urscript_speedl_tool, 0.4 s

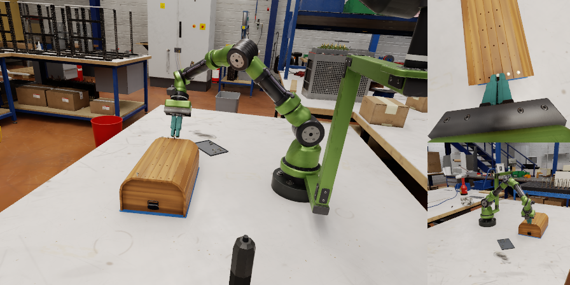R -118 364 975, -3 85 -52, -100 0 7, 6. Camera 493, 2 37 93, 100 -7 0

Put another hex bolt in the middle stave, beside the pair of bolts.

speedl(in_tool([-0.003, 0.000, 0.006, 0.00, 0.00, 0.00]), a=5)
rq_move(255)
